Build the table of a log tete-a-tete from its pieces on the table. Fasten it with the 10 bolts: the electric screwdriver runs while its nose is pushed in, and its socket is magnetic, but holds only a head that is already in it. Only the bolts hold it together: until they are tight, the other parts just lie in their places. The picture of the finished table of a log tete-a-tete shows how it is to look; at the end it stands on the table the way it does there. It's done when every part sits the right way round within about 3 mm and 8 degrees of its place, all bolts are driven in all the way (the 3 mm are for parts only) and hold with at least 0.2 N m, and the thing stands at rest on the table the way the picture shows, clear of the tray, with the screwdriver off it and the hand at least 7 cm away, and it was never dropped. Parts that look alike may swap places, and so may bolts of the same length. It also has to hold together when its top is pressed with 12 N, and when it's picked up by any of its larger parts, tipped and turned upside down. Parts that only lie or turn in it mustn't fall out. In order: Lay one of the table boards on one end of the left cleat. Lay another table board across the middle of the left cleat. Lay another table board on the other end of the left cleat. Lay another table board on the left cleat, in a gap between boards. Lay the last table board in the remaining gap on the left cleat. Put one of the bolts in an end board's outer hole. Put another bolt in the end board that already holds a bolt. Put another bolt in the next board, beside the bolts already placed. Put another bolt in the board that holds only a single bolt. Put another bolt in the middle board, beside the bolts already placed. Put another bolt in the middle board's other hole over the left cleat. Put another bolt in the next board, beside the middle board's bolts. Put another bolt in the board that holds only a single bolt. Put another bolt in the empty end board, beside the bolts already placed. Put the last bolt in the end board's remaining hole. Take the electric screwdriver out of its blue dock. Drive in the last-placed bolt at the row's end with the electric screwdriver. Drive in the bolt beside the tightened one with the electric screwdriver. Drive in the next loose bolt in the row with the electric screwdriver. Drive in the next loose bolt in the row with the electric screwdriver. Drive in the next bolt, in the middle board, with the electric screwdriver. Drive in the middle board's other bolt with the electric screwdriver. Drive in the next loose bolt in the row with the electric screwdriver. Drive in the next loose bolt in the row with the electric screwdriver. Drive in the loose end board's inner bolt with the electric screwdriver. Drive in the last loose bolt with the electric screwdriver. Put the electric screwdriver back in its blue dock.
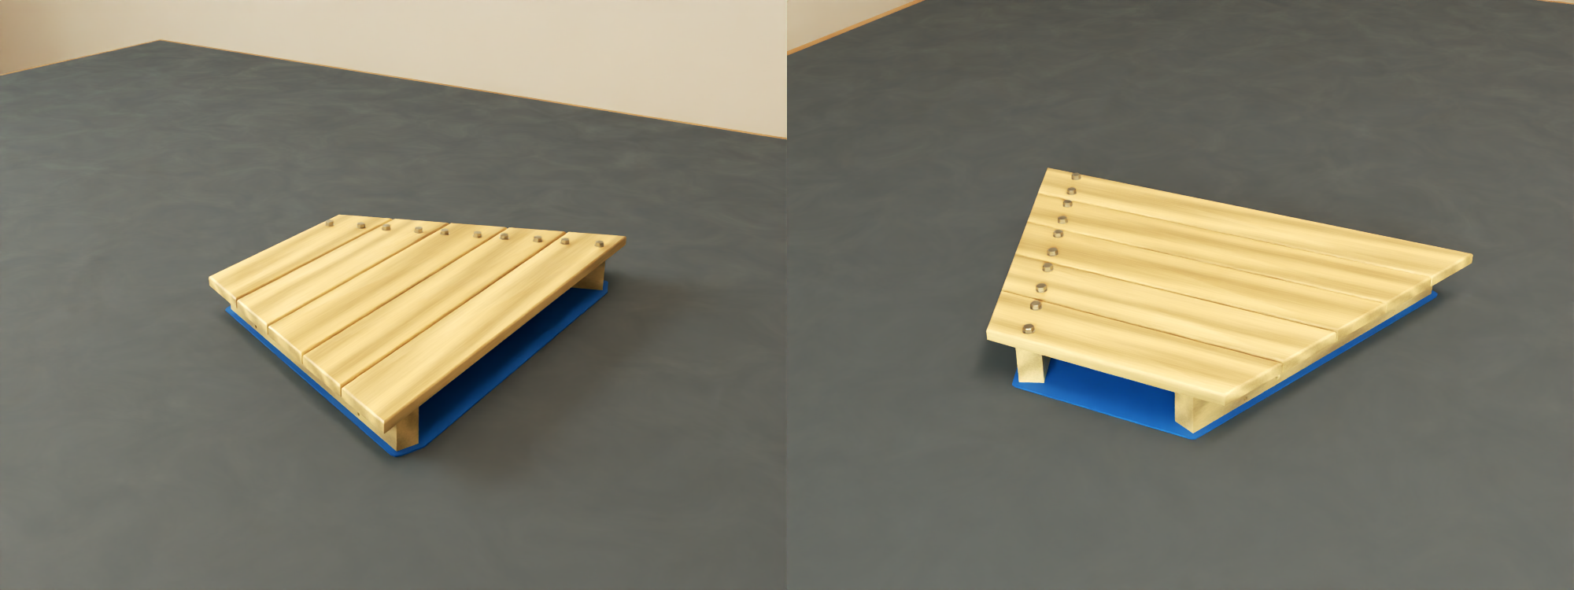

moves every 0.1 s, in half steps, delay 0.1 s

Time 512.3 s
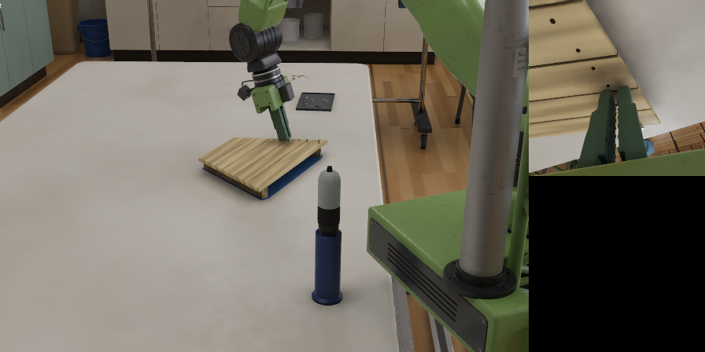C524 R508650640528595488538500592006e521487603

hold
hold
hold
hold
hold
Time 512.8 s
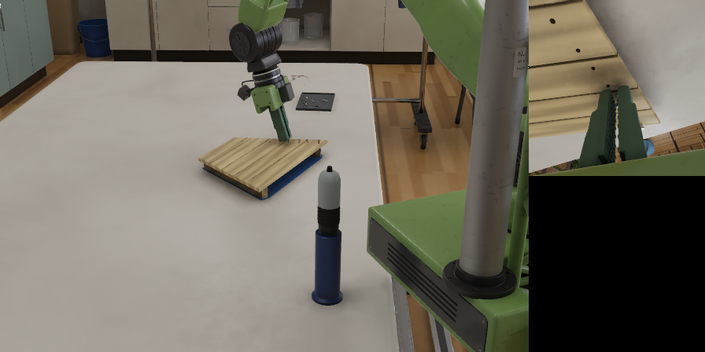C524 R508650640528595488538500592006e521487603

hold
hold
hold
hold
hold
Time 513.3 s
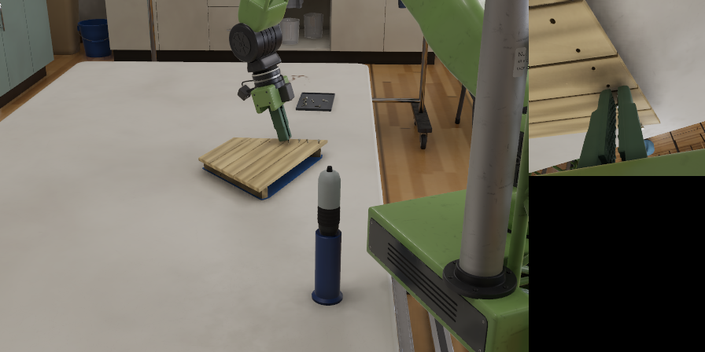C524 R508650640528595488538500592006e521487603

hold
hold
hold
hold
hold
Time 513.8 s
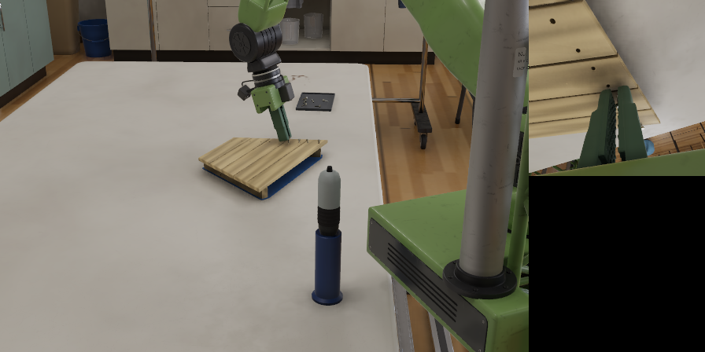C524 R508650640528595488538500592006e521487603

hold
hold
hold
hold
hold
hold
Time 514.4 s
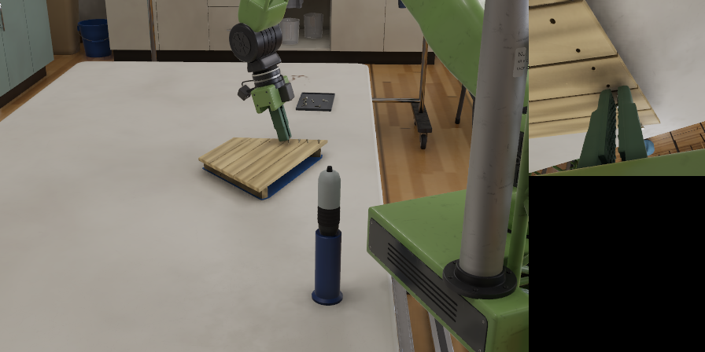C524 R508650640528595488538500592006e521487603

hold
hold
hold
hold
hold
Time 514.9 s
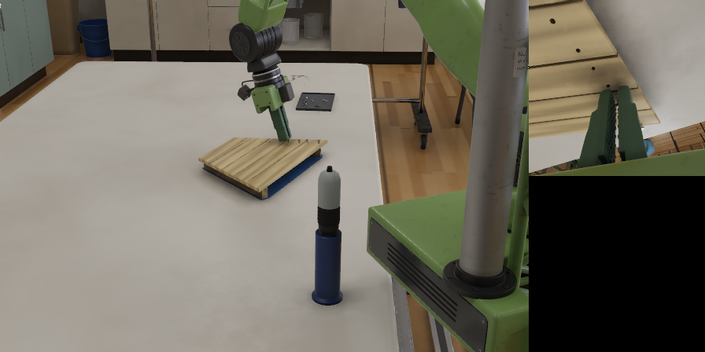C524 R508650640528595488538500592006e521487603

hold
hold
hold
hold
hold
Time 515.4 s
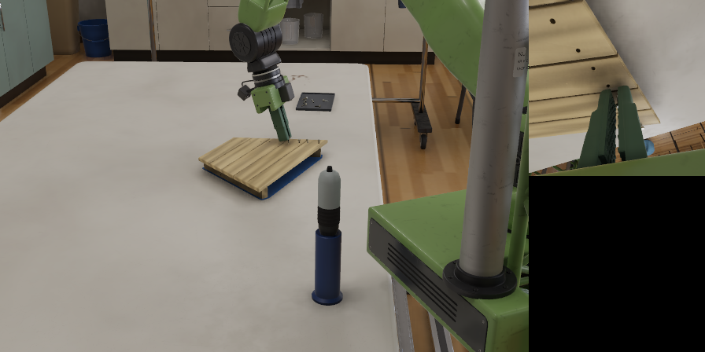C524 R508650640528595488538500592006e521487603

hold
hold
hold
hold
hold
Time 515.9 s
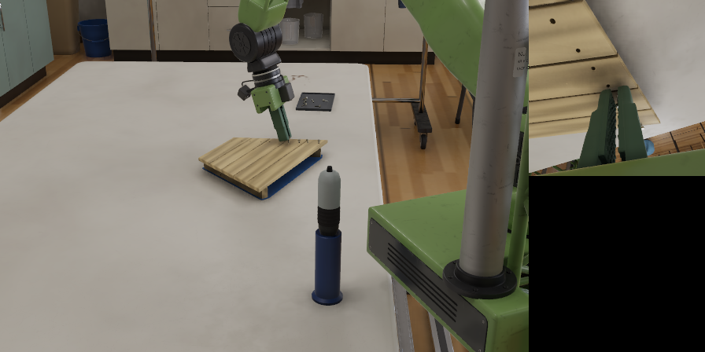C524 R508650640528595488538500592006e521487603

hold
hold
hold
hold
hold
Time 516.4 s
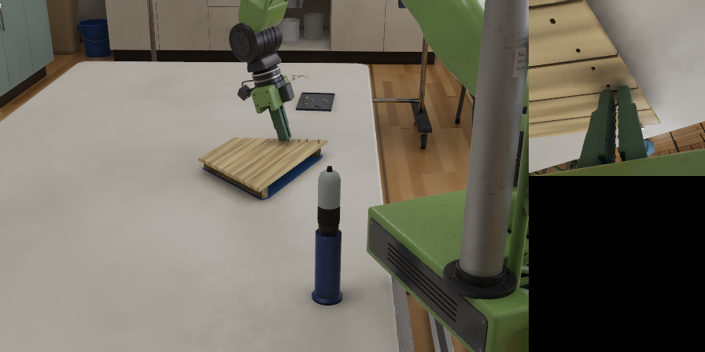C524 R508650640528595488538500592006e521487603

hold
hold
hold
hold
hold
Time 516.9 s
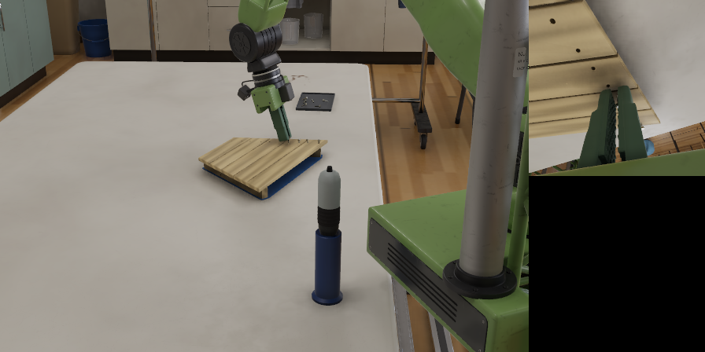C524 R508650640528595488538500592006e521487603

hold
hold
hold
hold
hold
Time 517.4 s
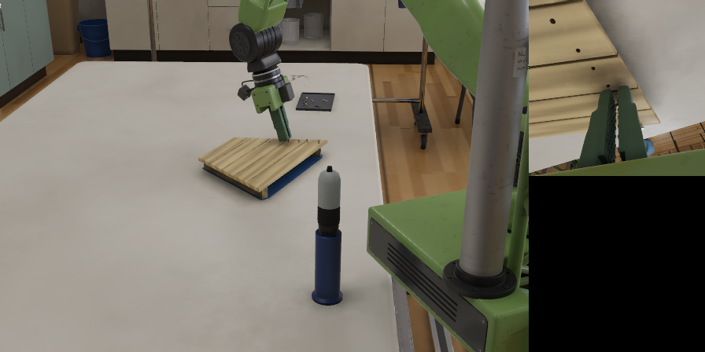C524 R508650640528595488538500592006e521487603

hold
hold
hold
hold
hold
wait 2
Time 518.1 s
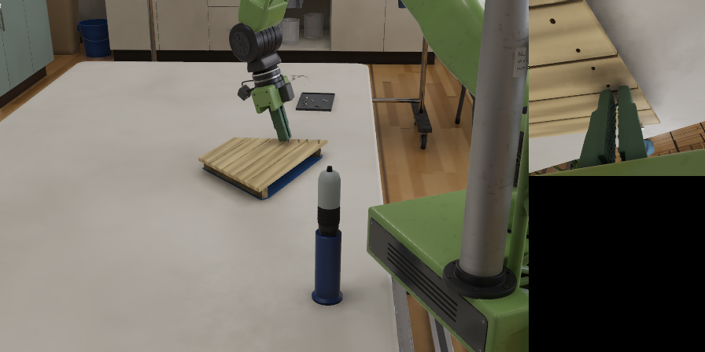C524 R508650640528595488538500592006e521487603

hold
hold
hold
hold
hold
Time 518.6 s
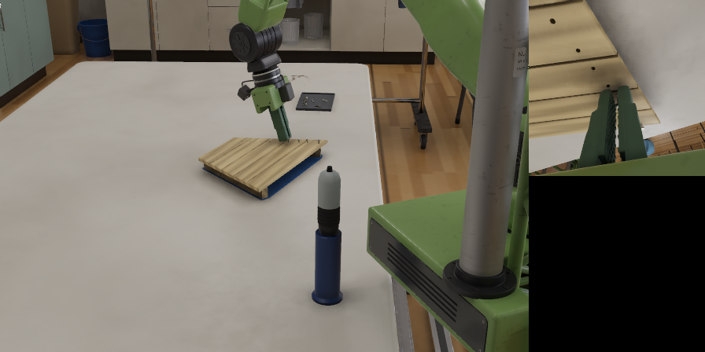C524 R508650640528595488538500592006e521487603

hold
hold
hold
hold
hold
